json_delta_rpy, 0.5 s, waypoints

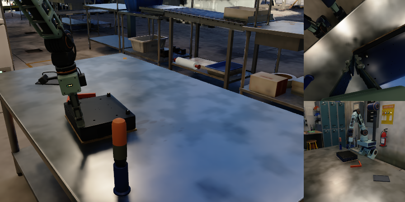R 409 88 88, 12 -3 -99, 35 94 2, 4. Base. Camera 83 -780 532, 54 75 -38, 81 -59 -1

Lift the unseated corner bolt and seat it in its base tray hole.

{"arm": {"rotation": {"roll": 0.0, "pitch": -0.1, "yaw": 0.0}, "grip": 0.00}, "base": {"forward": 0.0, "left": -0.1, "turn_left": 0.0}}
